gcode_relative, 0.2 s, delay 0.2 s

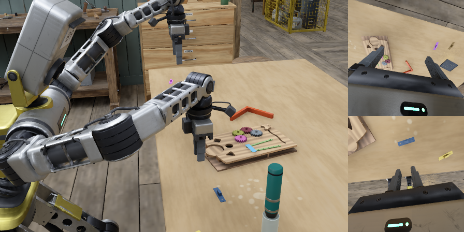R 503 -134 146, -1 0 -100, 9 -100 0, 26. L 492 282 312, 1 0 -100, 0 100 0, 110. Base. Camera 367 -1001 691, 7 90 -43, 99 -10 -4

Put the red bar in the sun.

T1 G91 G1 X19.0 Y-2.2 Z-28.2 A0.0 B-0.1 C0.9 S26.3
